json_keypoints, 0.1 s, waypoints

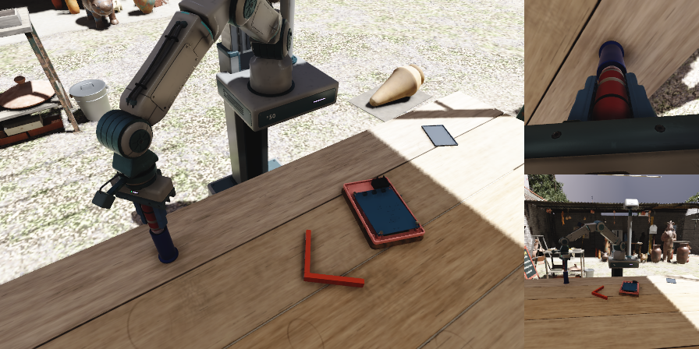R 442 -525 141, 2 -4 -100, -75 -66 1, 30. Base. Camera 940 -530 688, -63 35 -69, 50 87 -2
{"arm": {"points": [439.4, -520.3, 260.8, 460.8, -508.3, 140.7, 423.3, -541.5, 141.1]}, "base": [0.0, 0.0, 0.000]}

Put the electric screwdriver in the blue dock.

{"arm": {"points": [439.1, -520.1, 261.7, 449.3, -518.1, 141.8, 434.3, -531.4, 142.0]}}
